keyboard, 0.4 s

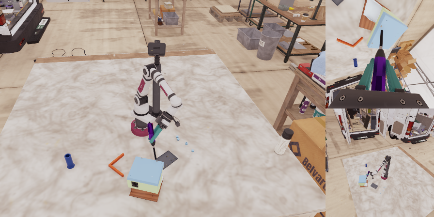R -33 966 928, -56 70 -44, 22 -39 -90, 30. Camera 1292, 2 63 78, 100 -3 0

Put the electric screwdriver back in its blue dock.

> a50 r13 s4 i13 e3 j4 x30
